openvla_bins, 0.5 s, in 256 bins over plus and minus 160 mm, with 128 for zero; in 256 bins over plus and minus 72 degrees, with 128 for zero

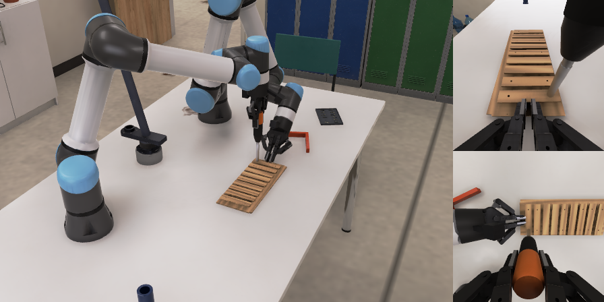R 111 -112 1758, 4 85 53, -47 48 -74, 33. L 165 19 1854, -35 91 -24, -88 -23 41, 8. Camera 1013, -2 -85 -52

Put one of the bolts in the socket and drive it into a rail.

128 126 127 128 128 128 44 128 128 128 128 128 128 27
